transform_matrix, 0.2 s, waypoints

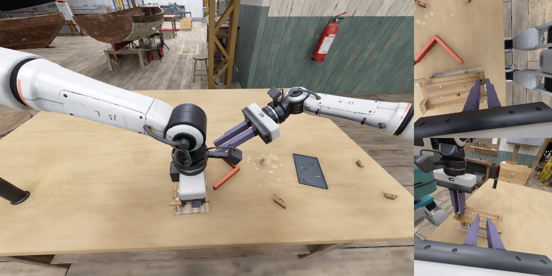R 471 -52 923, -23 85 -47, 97 26 0, 20. L 340 23 848, 0 0 -100, -100 -6 0, 16. Base. Camera 153 -3 1257, 73 -2 -68, -3 -100 0
right matrix: -0.121 0.966 -0.228 0.471 0.453 0.258 0.854 -0.052 0.884 0.000 -0.468 0.923; gripper: 0.020
left matrix: 0.056 -0.998 0.003 0.340 -0.998 -0.056 0.000 0.023 0.000 -0.003 -1.000 0.848; gripper: 0.016
base: 0.000 0.000 0.000

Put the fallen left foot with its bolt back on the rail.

right matrix: -0.127 0.967 -0.222 0.471 0.457 0.256 0.852 -0.052 0.880 0.007 -0.475 0.923
left matrix: 0.056 -0.998 0.002 0.340 -0.998 -0.056 0.000 0.023 0.000 -0.002 -1.000 0.847; gripper: 0.026
